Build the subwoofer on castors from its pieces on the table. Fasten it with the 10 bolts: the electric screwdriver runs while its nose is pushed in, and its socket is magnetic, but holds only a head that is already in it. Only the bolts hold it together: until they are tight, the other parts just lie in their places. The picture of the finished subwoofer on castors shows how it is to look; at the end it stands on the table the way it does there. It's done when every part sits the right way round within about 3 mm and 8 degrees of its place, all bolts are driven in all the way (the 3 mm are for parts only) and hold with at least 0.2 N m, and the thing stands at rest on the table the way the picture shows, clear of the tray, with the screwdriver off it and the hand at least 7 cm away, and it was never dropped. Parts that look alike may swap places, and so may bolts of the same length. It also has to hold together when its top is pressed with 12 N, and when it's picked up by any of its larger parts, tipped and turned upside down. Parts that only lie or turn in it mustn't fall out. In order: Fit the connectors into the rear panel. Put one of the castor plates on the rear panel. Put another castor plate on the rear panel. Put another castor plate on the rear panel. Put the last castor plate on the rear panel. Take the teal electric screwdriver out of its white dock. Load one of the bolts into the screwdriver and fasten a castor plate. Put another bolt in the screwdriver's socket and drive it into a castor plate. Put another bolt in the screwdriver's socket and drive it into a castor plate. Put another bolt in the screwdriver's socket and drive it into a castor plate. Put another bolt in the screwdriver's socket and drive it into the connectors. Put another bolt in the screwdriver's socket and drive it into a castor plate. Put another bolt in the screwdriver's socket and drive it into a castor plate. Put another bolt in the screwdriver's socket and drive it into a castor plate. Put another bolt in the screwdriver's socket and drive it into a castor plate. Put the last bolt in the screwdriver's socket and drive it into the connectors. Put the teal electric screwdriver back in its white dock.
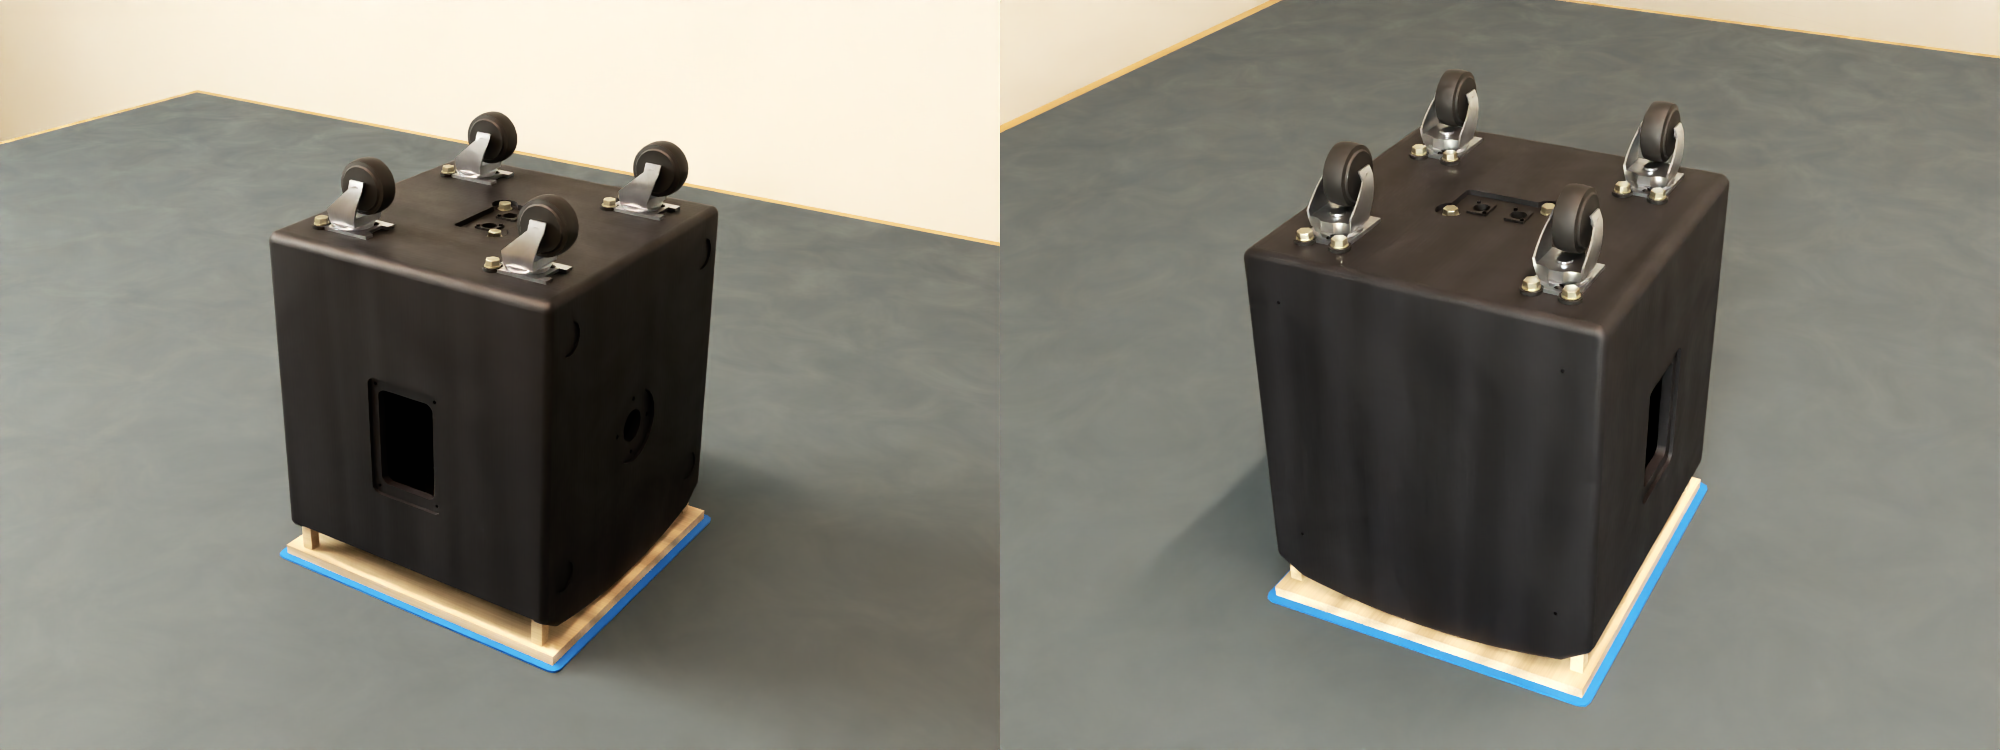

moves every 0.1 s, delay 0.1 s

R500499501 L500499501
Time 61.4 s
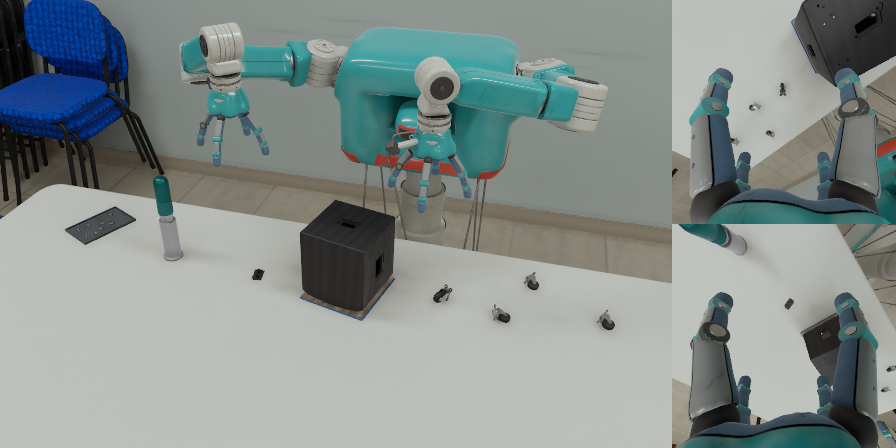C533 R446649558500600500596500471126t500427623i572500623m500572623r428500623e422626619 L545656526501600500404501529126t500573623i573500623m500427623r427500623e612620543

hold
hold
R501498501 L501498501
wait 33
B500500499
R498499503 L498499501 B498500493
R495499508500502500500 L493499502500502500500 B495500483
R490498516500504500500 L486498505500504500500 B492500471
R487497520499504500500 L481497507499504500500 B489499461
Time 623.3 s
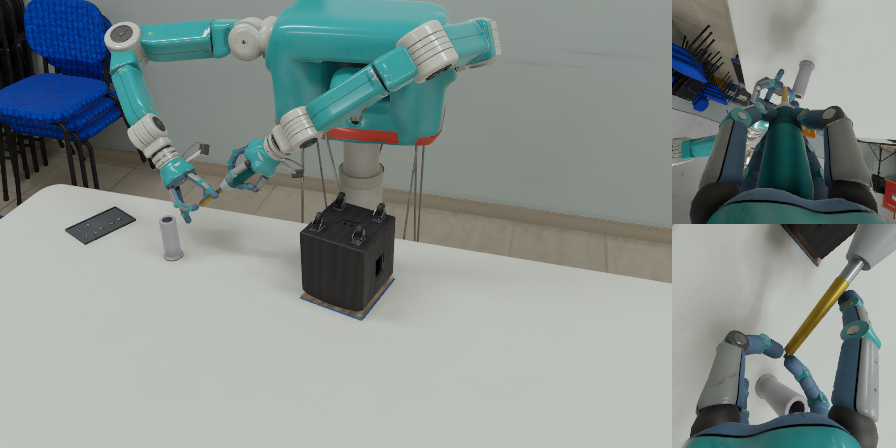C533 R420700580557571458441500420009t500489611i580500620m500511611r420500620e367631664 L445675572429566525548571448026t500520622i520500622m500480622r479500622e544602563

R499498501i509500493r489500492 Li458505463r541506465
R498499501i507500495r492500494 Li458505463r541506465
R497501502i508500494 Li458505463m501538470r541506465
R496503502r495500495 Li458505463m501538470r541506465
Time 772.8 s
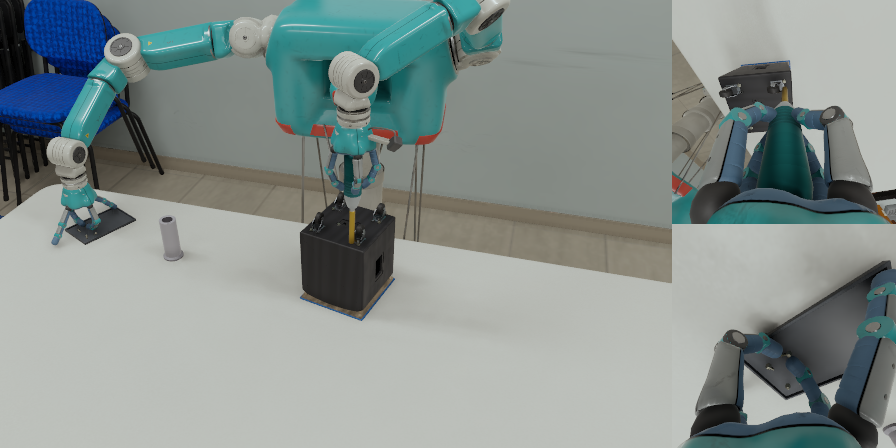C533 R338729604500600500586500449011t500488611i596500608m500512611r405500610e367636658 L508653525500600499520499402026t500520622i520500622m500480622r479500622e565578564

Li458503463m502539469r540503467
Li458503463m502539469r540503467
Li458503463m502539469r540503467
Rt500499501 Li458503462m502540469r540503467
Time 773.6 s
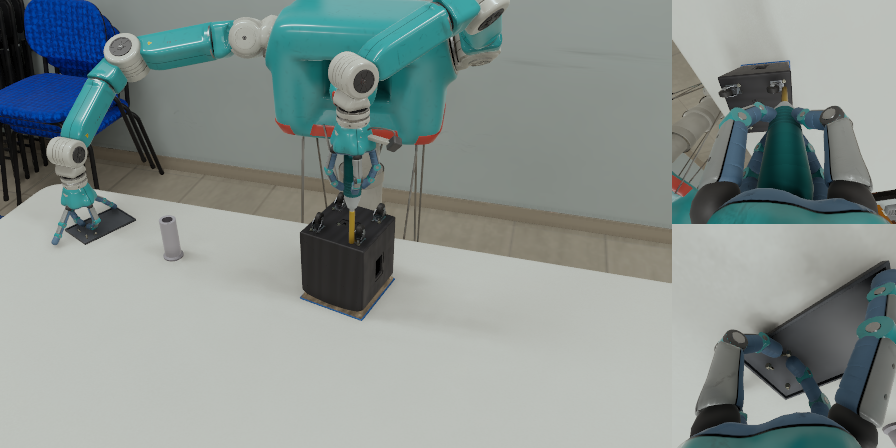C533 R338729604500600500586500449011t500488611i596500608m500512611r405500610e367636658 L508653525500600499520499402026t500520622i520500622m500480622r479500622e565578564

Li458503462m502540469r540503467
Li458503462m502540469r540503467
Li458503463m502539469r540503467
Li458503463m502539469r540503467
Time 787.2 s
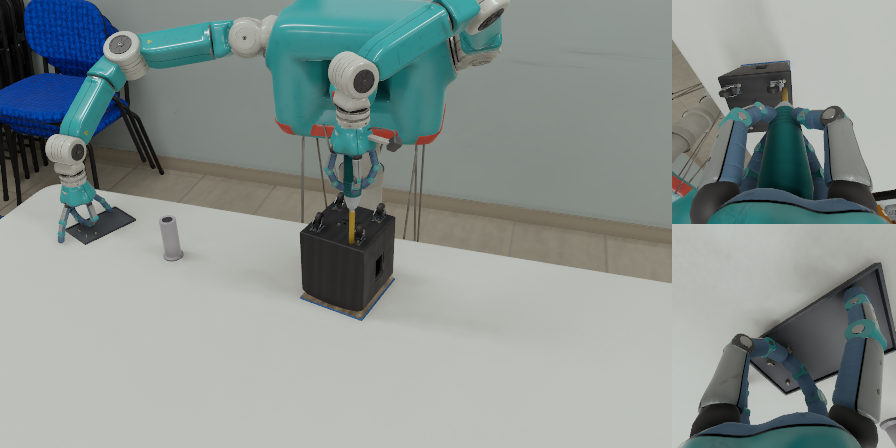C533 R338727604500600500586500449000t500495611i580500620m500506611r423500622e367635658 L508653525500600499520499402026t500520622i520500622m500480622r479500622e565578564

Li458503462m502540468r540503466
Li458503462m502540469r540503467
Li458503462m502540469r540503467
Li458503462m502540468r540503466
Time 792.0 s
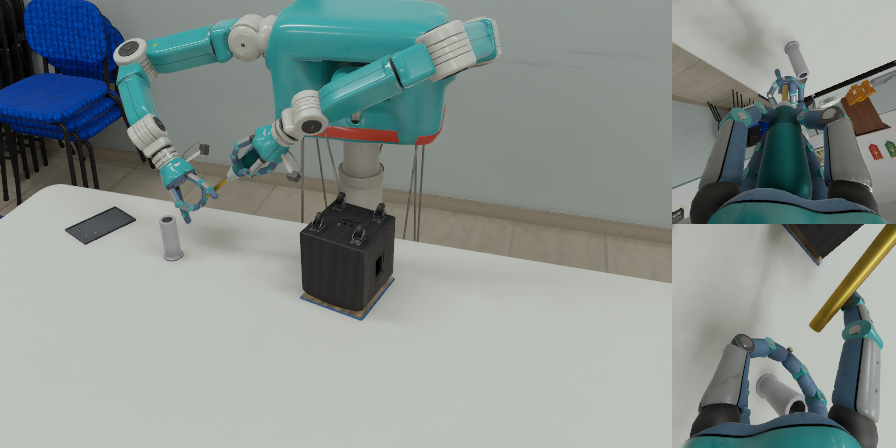C533 R420700580557571458441500420000t500495611i576500621m500506611r424500622e369643669 L447669572430568524493526404026t500520622i520500622m500480622r479500622e549602560

L497501502i458503462m502540467r540503466
Li458503462m502540468r540503467
Li458503462m502540468r540503467
Li458503462m502540467r540503466
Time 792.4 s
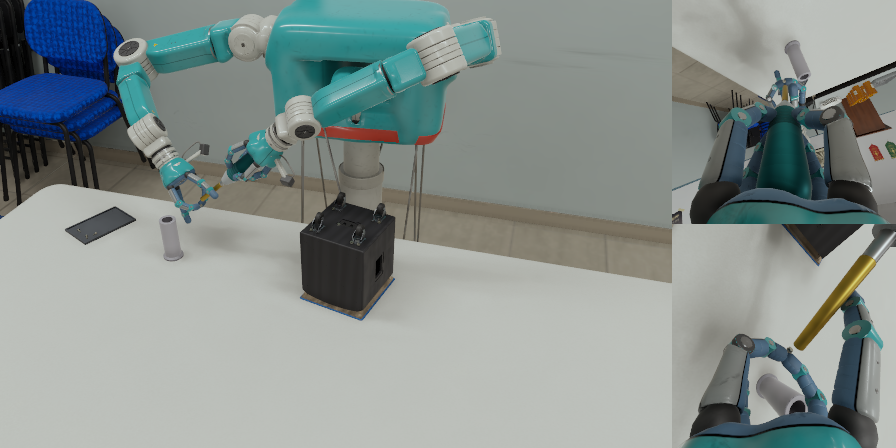C533 R420700580557571458440501420000t500495611i576500621m500506611r424500622e369643669 L446671573430568523493526404026t500520622i520500622m500480622r479500622e548603560

Li458503462m502540467r540503466
Li458503462m502540467r540503466
Li458503462m502540467r540503466
Li458503462m502540467r540503466
Li458503462m502540467r540503466
Li458503462m502540467r540503466
Li458503462m502540467r540503466
Li458503462m502540467r540503466
Li458503462m502540467r540503466
Li458503462m502540467r540503466
Li458503462m502540467r540503466
Li458503462m502540467r540503466
Li458503462m502540467r540503466
Li458503462m502540467r540503466
Li458503462m502540467r540503466
Li458503462m502540467r540503466
Li458503462m502540467r540503466
Li458503462m502540467r540503466
Li458503462m502540467r540503466
Li458503462m502540467r540503466
Li458503462m502540467r540503466
Li458503462m502540467r540503467
Li458503462m502540467r540503467
Li458503462m502540467r540503466
Li458503462m502540467r540503466
L501499500i458503462m502540467r540503466
L502502500i458503462m502540467r540503467
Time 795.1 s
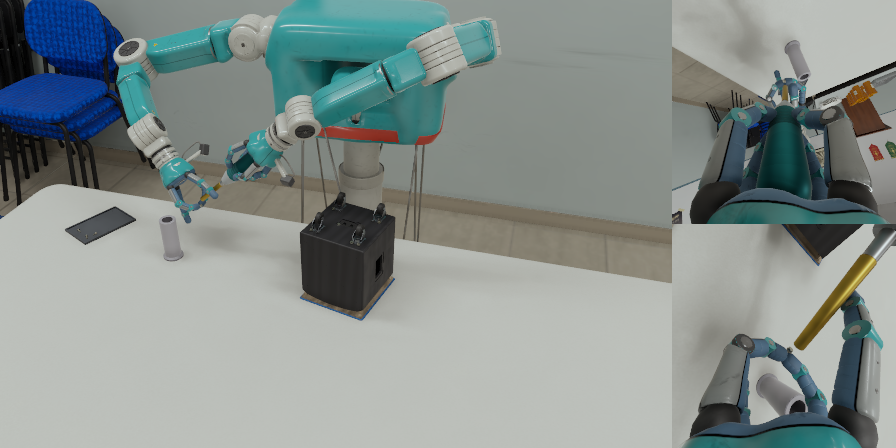C533 R420700581557571458440501420000t500495611i576500621m500506611r424500622e369643669 L446671573430568523493526404026t500520622i520500622m500480622r479500622e548603560

L502504499i458503462m502540467r540503467
L500504499i458503462m502540467r540503466
L499503500i458503462m502540467r540503466
Rt500505496 L499502501i458503462m502540467r540503466
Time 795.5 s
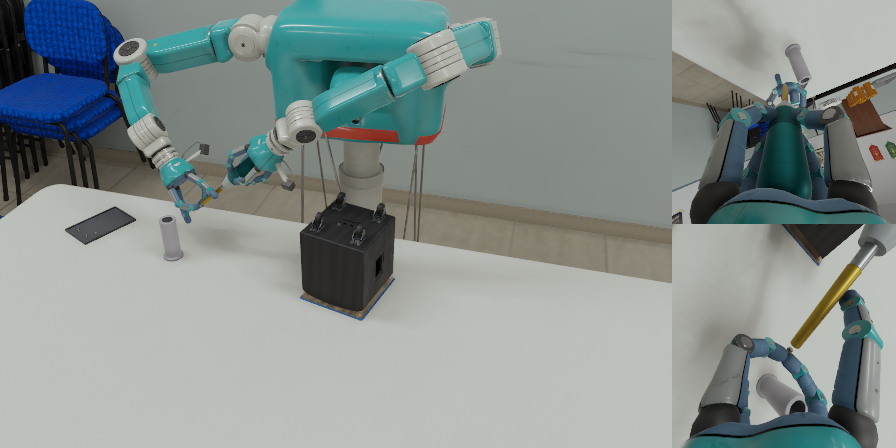C533 R420700580557571458440501420000t500495611i576500621m500506611r424500622e369643669 L446674572430568523493526404026t500520622i520500622m500480622r479500622e548605560

Li458503462m502540467r540503467
L500498501i458503462m502540467r540503467
Li458503462m502540467r540503466
Li458503462m502540467r540503466
Li458503462m502540467r540503466
Li458503462m502540467r540503467
Li458503462m502540467r540503467
Li458503462m502540467r540503466
Li458503462m502540467r540503466
Li458503462m502540467r540503467
L500498501i458503462m502540467r540503467
Li458503462m502540467r540503467
L500498501501498500500i458503462m502540467r540503467
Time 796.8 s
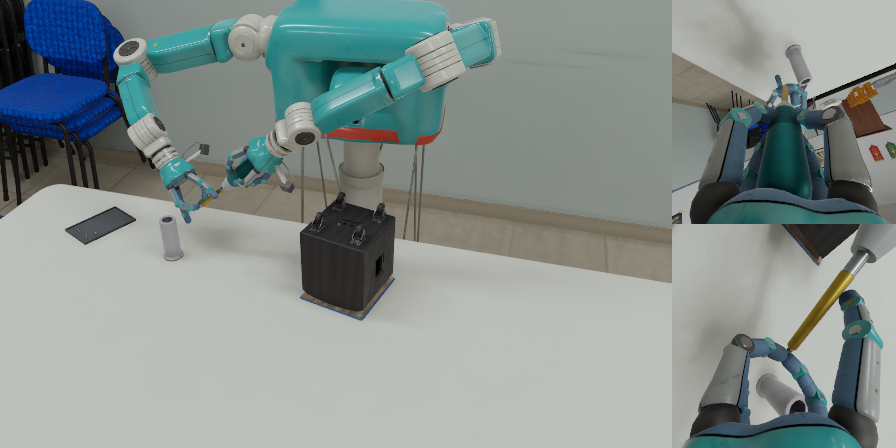C533 R420700580557571458440501420000t500495611i576500621m500506611r424500622e369643669 L445674572430568523493526404026t500520622i520500622m500480622r479500622e548605560

L500498501506494498500i458503462m502540467r540503467
L499498501511490497500i458503462m502540467r540503467
L499498501513487496500i458503462m502540467r540503467
L500498501514487496500i458503462m502540467r540503467
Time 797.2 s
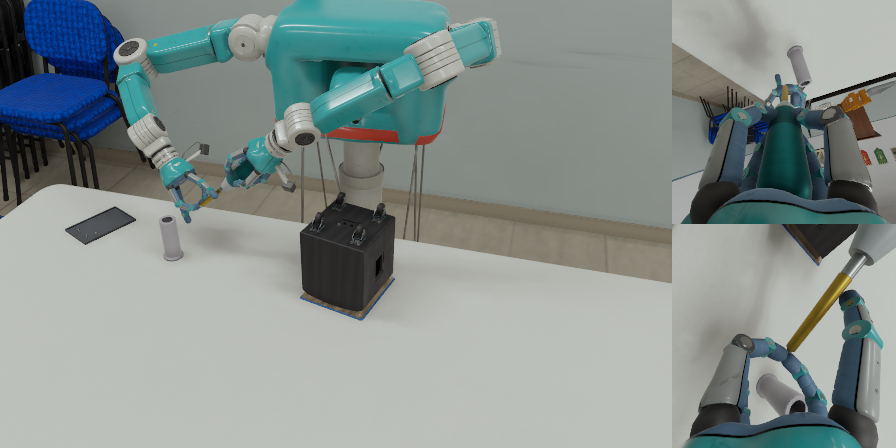C533 R420700580557571458440501420000t500495611i576500621m500506611r424500622e369643669 L445675572430567523504537407026t500520622i520500622m500480622r479500622e547605561

L500498502514487496500i458503462m502540467r540503467
L501499501513487495500i458503462m502540467r540503467
R501497501 L500498501513487495500i458503462m502540467r540503467
L500498501514487496500i458503462m502540467r540503467
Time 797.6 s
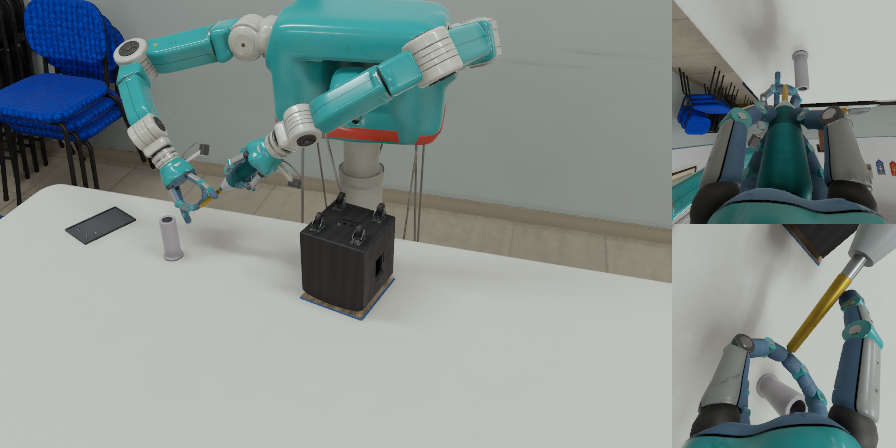C533 R420700581557571458440501420000t500495611i576500621m500506611r424500622e369643670 L445675572430567523525554420026t500520622i520500622m500480622r479500622e546603562

R501497501499499500500 L500498501514487496500i458503462m502540467r540503467
L500498501513487496500i458503462m502540467r540503467
L499498501513487496500i458503462m502540467r540503466
R500498500 L500498502513487496500i458503462m502540467r540503466
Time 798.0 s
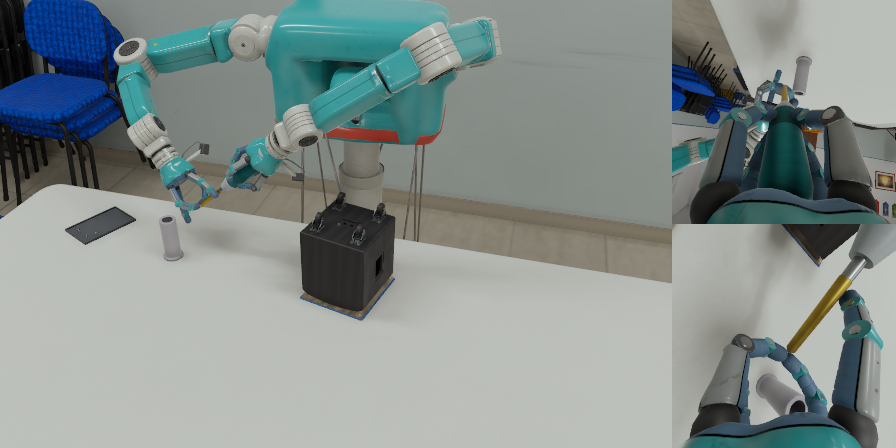C533 R420700581557571459441500419000t500495611i576500621m500506611r424500622e369643670 L445675572429567523543567439026t500520622i520500622m500480622r479500622e545602562

L501498501513488496500i458503462m502540467r540503466
L501498501514488496500i458503462m502540467r540503467
L500498500514487495500i458503462m502540467r540503467
L500498500512488496500i458503462m502540467r540503467
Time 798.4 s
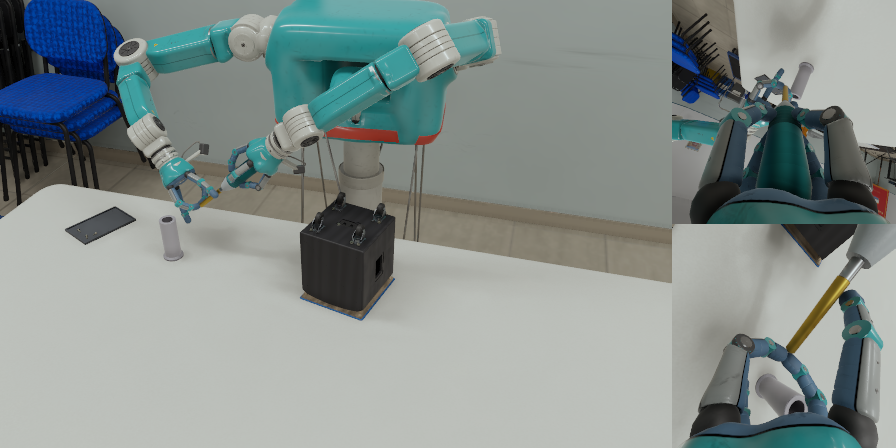C533 R420700580557571459441500419000t500495611i576500621m500506611r424500622e369643670 L445675572429566523558574467026t500520622i520500622m500480622r479500622e544601563

L500497501507493498500i458503462m502540467r540503467
Li458503462m502540467r540503467
Li458503462m502540467r540503467
Li458503462m502540467r540503467
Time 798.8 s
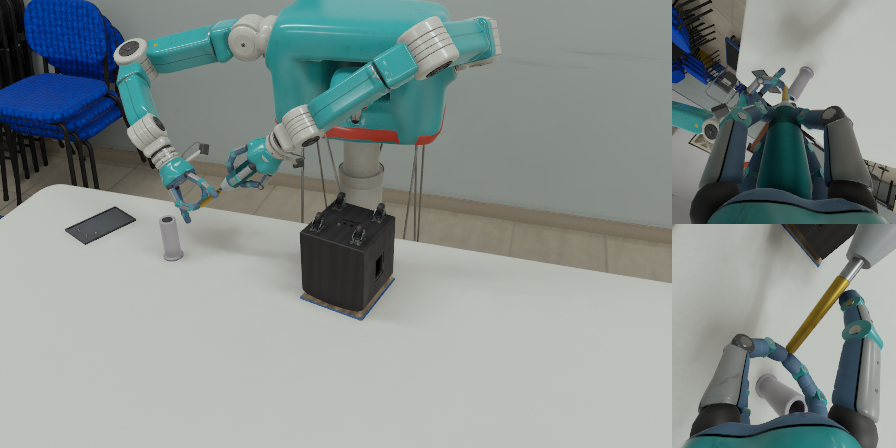C533 R420700581557571458441500419000t500495611i576500621m500506611r424500622e369643670 L445675572429566523562575476026t500520622i520500622m500480622r479500622e544600563

Li458503462m502540467r540503467e495493505
Li458503462m502540467r540503467
Li458503462m502540467r540503467
Li458503462m502540467r540503467
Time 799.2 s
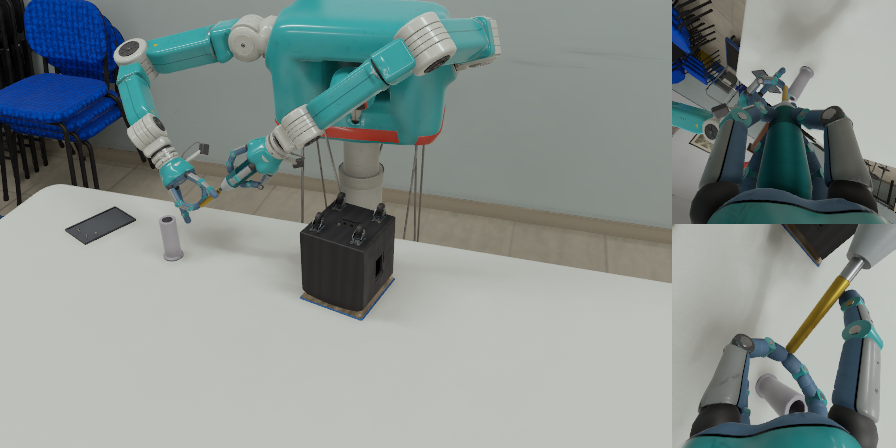C533 R420700581557571458441500419000t500495611i576500621m500506611r424500622e369643670 L445675572429566523561575475026t500520622i520500622m500480622r479500622e543598564

L500498500499501500500i458503462m502540467r540503467
L500498501496503501500i458503462m502540467r540503467
L500498502493507502500i458503462m502540467r540503467
R501498501 L500498501491509503500i458503462m502540467r540503467
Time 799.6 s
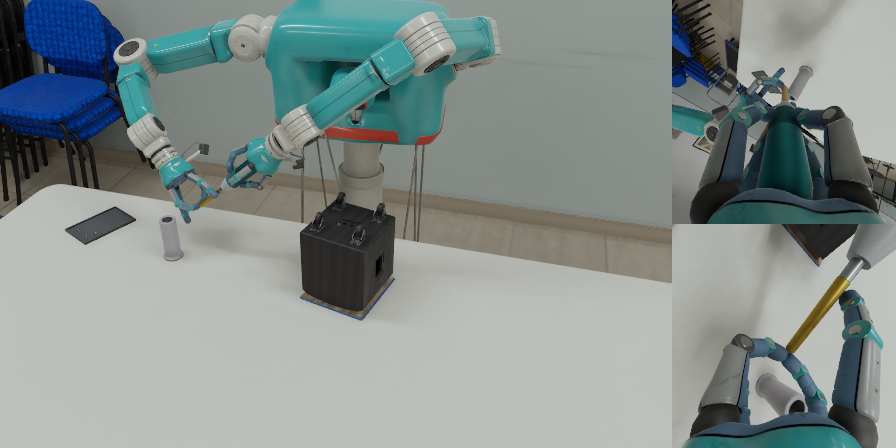C533 R420700581557571458441500419000t500495611i576500621m500506611r424500622e369643670 L445675573429566523559574468026t500520622i520500622m500480622r479500622e543599564

L500498500489511504500i458503462m502540467r540503467
L500498501487512504500i458503462m502540467r540503467
L500498501490509503500i458503462m502540467r540503467
Li458503462m502540467r540503467
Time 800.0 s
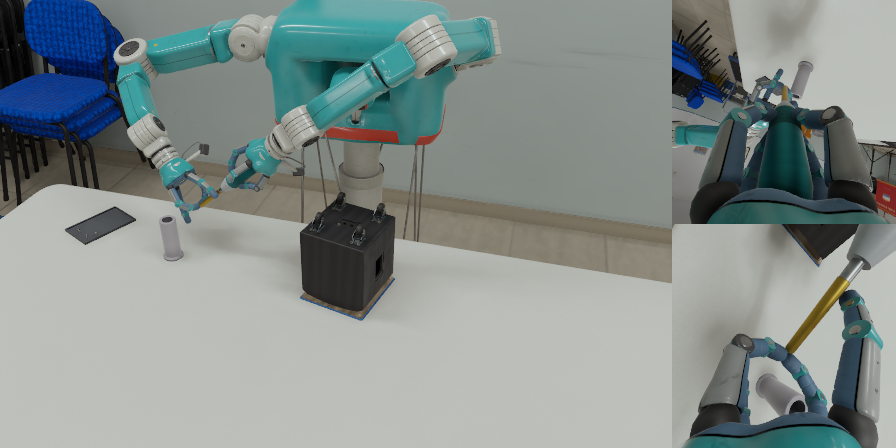C533 R420700581557571458441500419000t500495611i576500621m500506611r424500622e369643670 L445675572429567523549570448026t500520622i520500622m500480622r479500622e543600564

Li458503462m502540467r540503467
Li458503462m502540467r540503467
Li458503462m502540467r540503467
Li458503462m502540467r540503467
Li458503462m502540467r540503467
Li458503462m502540467r540503467
Rt500503498m500493494 Li458503462m502540467r540503467
Rt500501500m500499500 Li458503462m502540467r540503467
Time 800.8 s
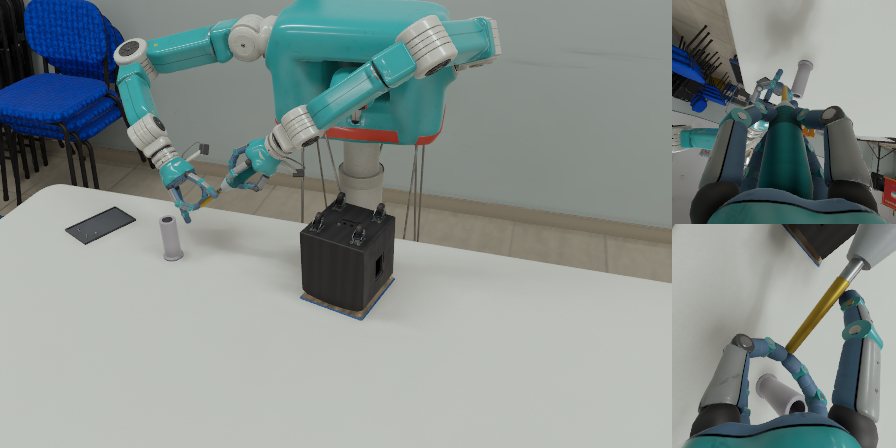C533 R420700581557571458441500419000t500495611i576500621m500506611r424500622e369643670 L445675572429567523548570447026t500520622i520500622m500480622r479500622e543600564

R500498501t500499500m500501500 Li458503462m502540467r540503467
Rt500497500m500503500 Li458503462m502540467r540503467
R500499501t500496499m500504499 Li458503462m502540467r540503467
Rt500494500i505500498m500505500r495500498 Li458503462m502540467r540503467
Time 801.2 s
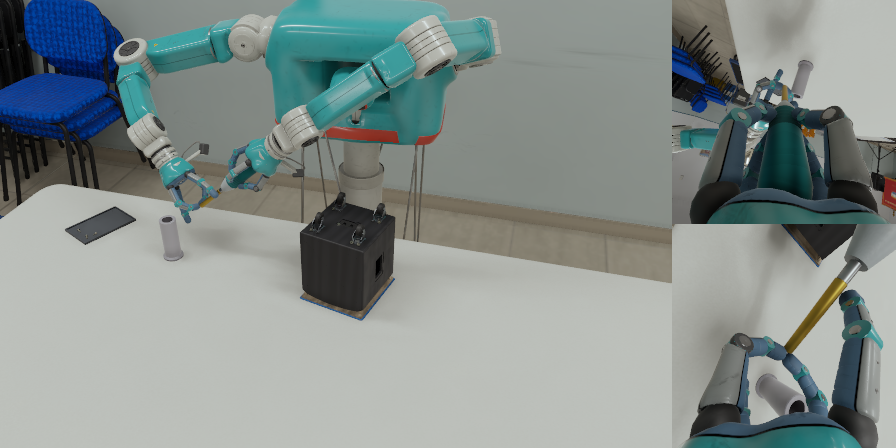C533 R420700581557571458441500419003t500492611i576500621m500508611r424500622e369643670 L445675572429567523548570447026t500520622i520500622m500480622r479500622e543600564

Rt500496500i511500494r489500494 Li458503462m502540467r540503467
Ri512500493r489500493 Li458503462m502540467r540503467
Ri511500493r492500495 Li458503462m502540467r540503467
R498499501i510500493r490500492 Li458503462m502540467r540503467
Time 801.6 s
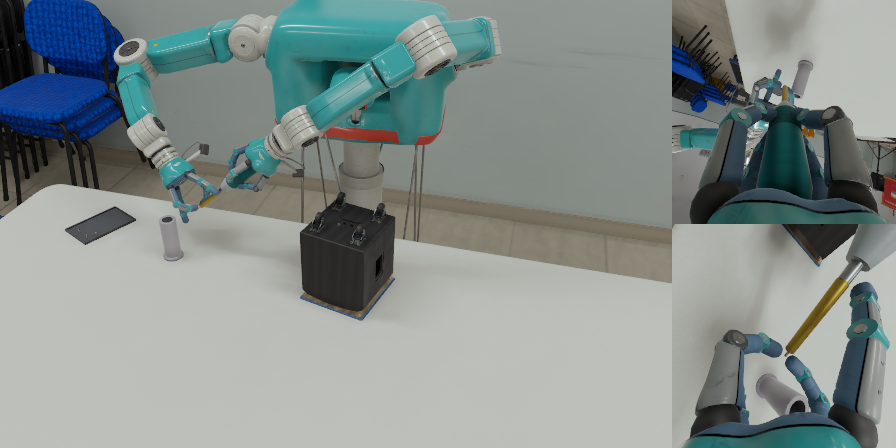C533 R420700581557571458441500419010t500488611i588500615m500512611r413500616e369643670 L445675572429567523548570447026t500520622i520500622m500480622r479500622e543600564

R497501501i508500494 Li458503462m502540467r540503467
R496503502r496500497 Li458503462m502540467r540503467
R496503503 Li458503462m502540467r540503467
R496502502i501500499r497500497 Li458503462m502540467r540503467
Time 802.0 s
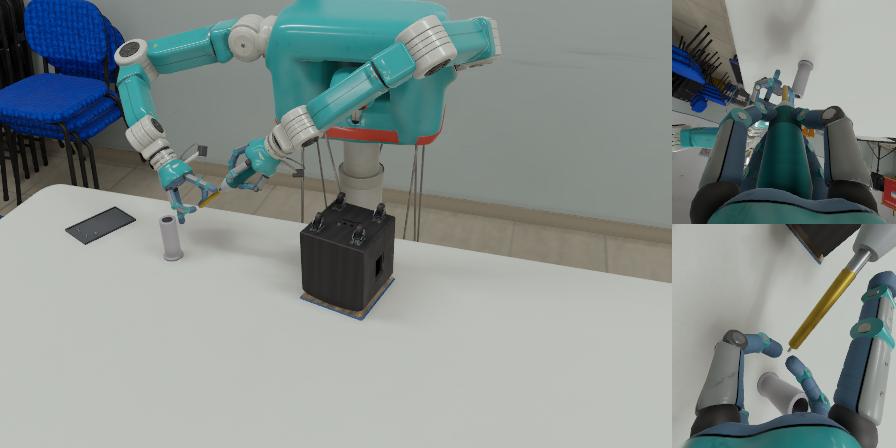C533 R418702581557571458441500419010t500488611i595500609m500512611r407500612e370644670 L445675572429567523548570447026t500520622i520500622m500480622r479500622e543600564

R497501502i501500499r497500497 Li458503462m502540467r540503467
Lt501470480i458503462m502540467r540503467
Li458503462m502540467r540503467
Li458503462m502540467r540503467
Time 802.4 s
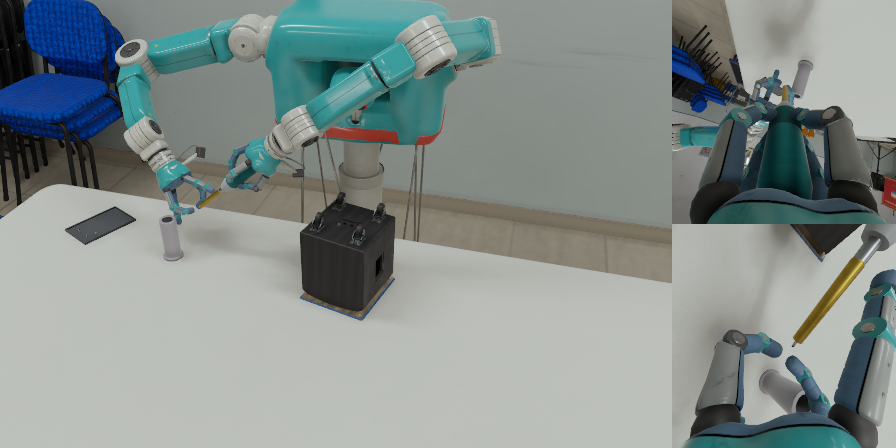C533 R417703581557571458441500419010t500488611i596500609m500512611r404500609e370644671 L445675572429567523548570447026t500520622i520500622m500480622r479500622e543600564

Li458503462m502540467r540503467
Li458503462m502540467r540503467
Li458503462m502540467r540503467
Li458503462m502540467r540503467
Li458503462m502540467r540503467
Li458503462m502540467r540503467
Li458503462m502540467r540503467
Li458503462m502540467r540503467
Li458503462m502540467r540503467
Li458503462m502540467r540503467
Li458503462m502540467r540503467
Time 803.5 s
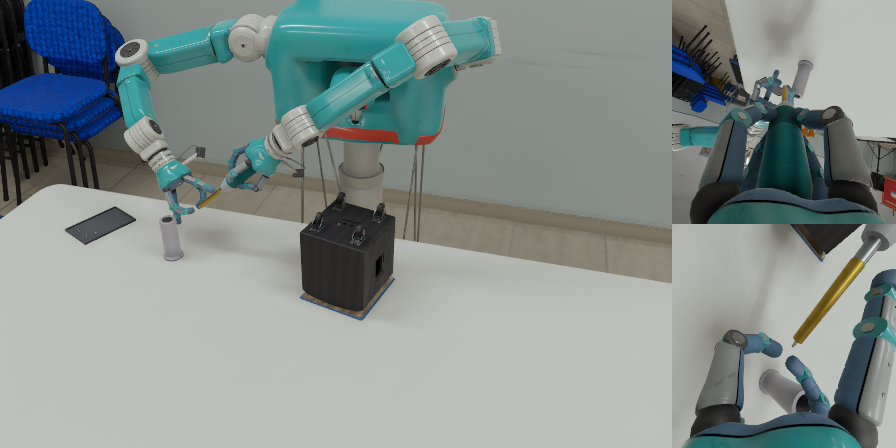C533 R417703581557571458441500419010t500488611i596500609m500512611r404500609e370644671 L445675572429567523548570447026t500520622i520500622m500480622r479500622e543600564

Li458503462m502540467r540503467
Li458503462m502540467r540503467
Li458503462m502540467r540503467
Li458503462m502540467r540503467
Li458503462m502540467r540503467
Li458503462m502540467r540503467
Li458503462m502540467r540503467
R498498502502502500500t500501500m500498499 L502496501i458503462m502540467r540503467
R494498505505505499500t500504498i497500502m500494496r503500502 L505493500i458503462m502540467r540503467
R487498511510510497500t500506496i495500504m500490493r505500504 L510487498i458503462m502540467r540503467
R480499517515516496500t500500501i501500499m500501501r499500499 L516482495i458503462m502540467r540503467
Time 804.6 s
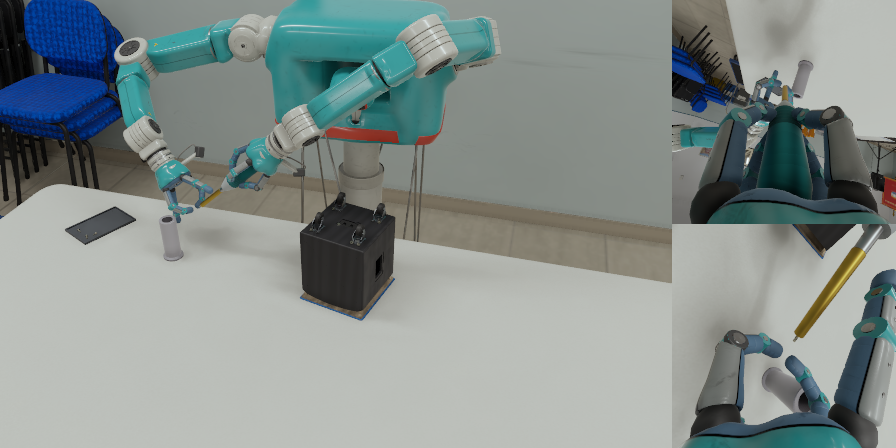C533 R415703583556572459437505423004t500491610i594500610m500509609r406500610e369641672 L446674572429567523549570447026t500520622i520500622m500480622r479500622e545598563

R474498520519521496500r498500498 L521478493i458503462m502540467r540503467
R471498521521524496500r497500498 L524475491499501498500i458503462m502540467r540503467
R469498523521526497500 L525475487496502495500i458503462m502540467r540503467
R469497525521526497500t500499500 L525477483494503492500i458503462m502540467r540503467
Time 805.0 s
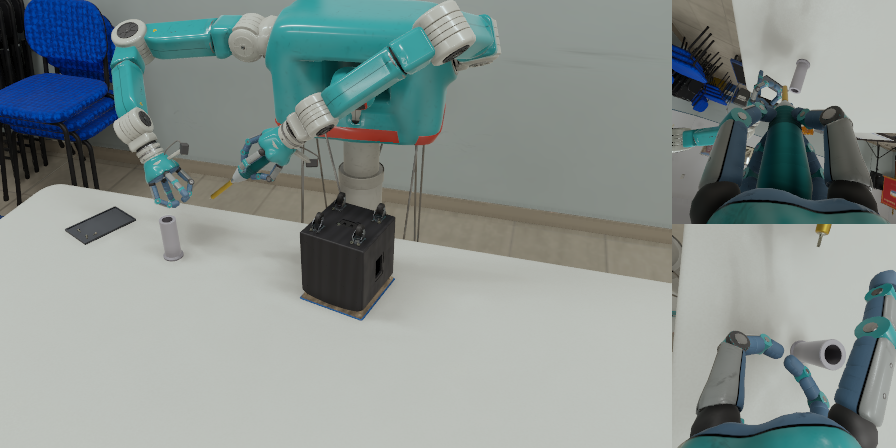C533 R403703591548580465417528452007t500490611i596500609m500510611r404500608e368626675 L455665568431568523549568446026t500520622i520500622m500480622r479500622e554587563

R468497525520527497500 L525478480492505489500i458502462m502540467r540503467
R468497522519528498500 L524477477490507486500i458502462m502540467r540503467
R468498520518528499500 L523477474489508485500i458502462m502540467r540503467
R468500518517528499500 L523477473489508484500i458502462m502540467r540503467
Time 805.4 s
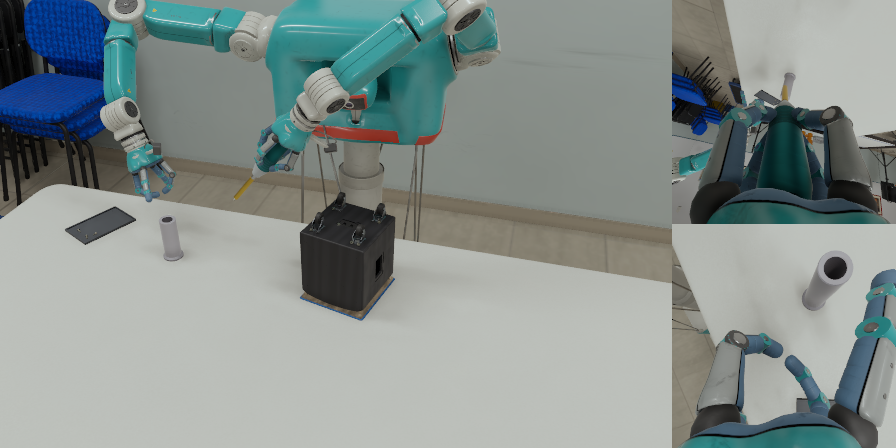C533 R389703601537588472408539499008t500489611i596500608m500511611r404500609e369610673 L466657559446582518555551434026t500520622i520500622m500480622r479500622e555575570

R468503513516528500500 L524477473489509483500i458502462m502540467r540503467
R467507506515529500500 L523476473490509483500i458502462m502540467r540503467
R466510501514530501500 L523476474491509483500i458502462m502540467r540503467
R464512497514531502500 L523477476491509482500i458502462m502540467r540503467
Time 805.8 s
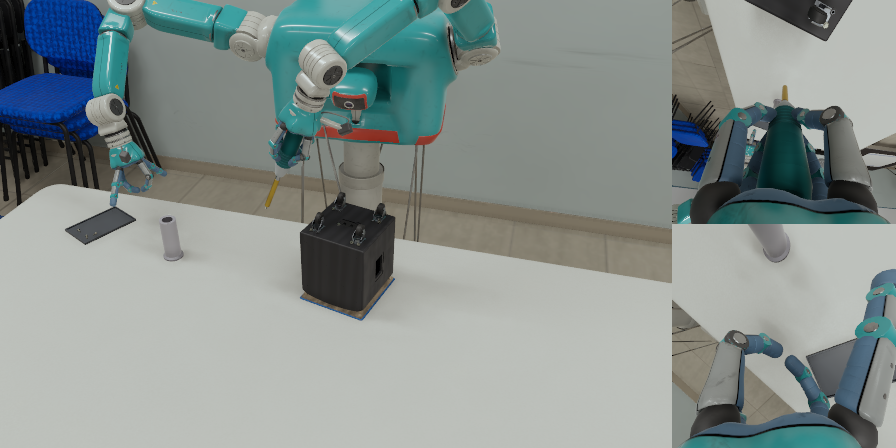C533 R374705606527594480418534547008t500489611i596500608m500511611r404500609e369612673 L477648547470595510555526421026t500520622i520500622m500480622r479500622e551570576

R464512494513531503500 L522480477492509483500i458502462m502540467r540503467
R464512494512531503500 L519482479494509485500i458502462m502540467r540503467
R464513494511532504500 L515486483495507488500i458502462m502540467r540503467e493506499
R464513493511532505500 L511489489496504492500i458502462m502540467r540503467
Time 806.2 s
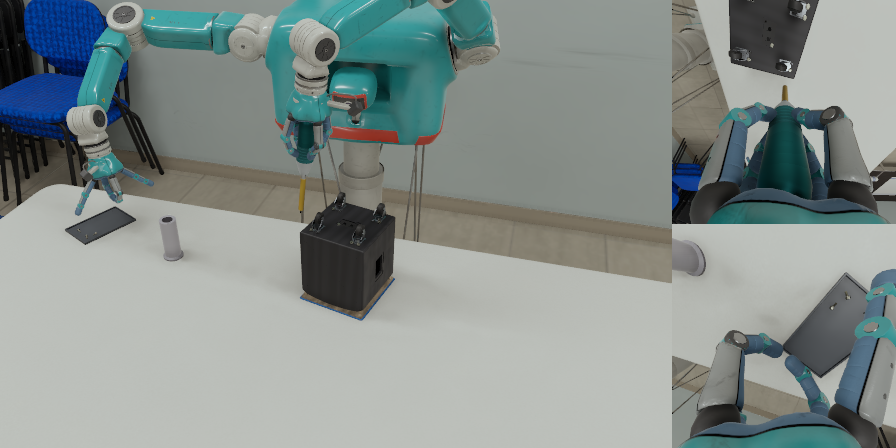C533 R358712603516598488449519584008t500489611i596500608m500511611r404500609e367626670 L487640537494600503548505412026t500520622i520500622m500480622r479500622e547571577

R465513493510532506500 L507492495498502495500i458502463m502540467r540503467
R465513493508531506500 Li458502462m502540467r540503467
R469513494506528506500 Li458502462m502540467r540503467
R477512496504522505500 Li458502462m502540467r540503467
